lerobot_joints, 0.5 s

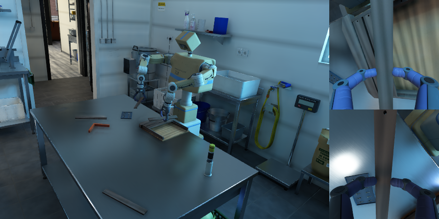R joints 95 10 -111 72 -71 9 20, 452 -158 102, 0 0 -100, -68 73 0, 25, tips 0 -22 131, 0 19 130. L joints 88 27 -107 64 -62 20 30, 479 226 85, -2 -31 -95, 17 93 -31, 25, tips 0 22 129, 0 -20 130. Torso joints 506. Base. Camera 1642 1631 894, -60 -71 -37, -78 62 7
{"right_j1.pos": 94.6, "right_j2.pos": 9.6, "right_j3.pos": -111.3, "right_j4.pos": 71.5, "right_j5.pos": -71.1, "right_j6.pos": 9.3, "right_j7.pos": 19.9, "right_grip.pos": 20, "right_thumb_x.pos": 0.0, "right_thumb_y.pos": -22.3, "right_thumb_z.pos": 130.5, "right_index_x.pos": 0.0, "right_index_y.pos": 19.3, "right_index_z.pos": 129.8, "left_j1.pos": 88.1, "left_j2.pos": 27.4, "left_j3.pos": -106.6, "left_j4.pos": 63.7, "left_j5.pos": -61.8, "left_j6.pos": 20.3, "left_j7.pos": 29.8, "left_grip.pos": 20, "left_thumb_x.pos": 0.0, "left_thumb_y.pos": 22.2, "left_thumb_z.pos": 129.4, "left_index_x.pos": 0.0, "left_index_y.pos": -19.9, "left_index_z.pos": 130.2, "t1.pos": 506.0, "forward.pos": 0.0, "left.pos": 0.0, "turn_left.pos": 0.0}

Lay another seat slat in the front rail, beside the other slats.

{"right_j1.pos": 94.6, "right_j2.pos": 9.6, "right_j3.pos": -111.3, "right_j4.pos": 71.5, "right_j5.pos": -71.2, "right_j6.pos": 9.3, "right_j7.pos": 19.9, "right_grip.pos": 8, "right_thumb_x.pos": 0.0, "right_thumb_y.pos": -11.3, "right_thumb_z.pos": 124.5, "right_index_x.pos": 0.0, "right_index_y.pos": 4.2, "right_index_z.pos": 122.6, "left_j1.pos": 82.1, "left_j2.pos": 26.5, "left_j3.pos": -105.5, "left_j4.pos": 52.8, "left_j5.pos": -59.9, "left_j6.pos": 24.4, "left_j7.pos": 33.9, "left_grip.pos": 9, "left_thumb_x.pos": 0.0, "left_thumb_y.pos": 14.2, "left_thumb_z.pos": 126.1, "left_index_x.pos": 0.0, "left_index_y.pos": -6.4, "left_index_z.pos": 123.8, "t1.pos": 506.0, "forward.pos": 0.0, "left.pos": 0.2, "turn_left.pos": 0.0}
